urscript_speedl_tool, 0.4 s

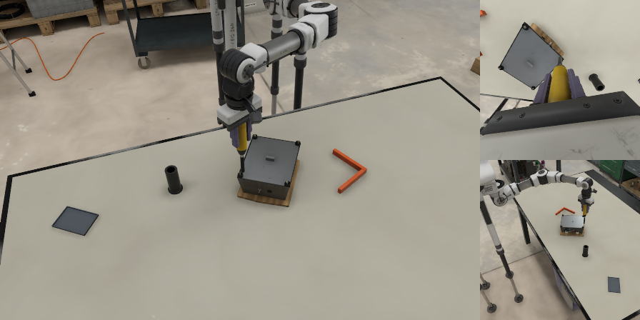R -22 704 763, 1 100 -1, -76 0 -65, 30. Base. Camera 954, -3 72 70, 100 4 0

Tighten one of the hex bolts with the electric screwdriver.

speedl(in_tool([-0.016, 0.000, -0.003, 0.01, -0.01, -1.02]), a=5)
rq_move(208)
set_base([0.000, 0.000, 0.000])
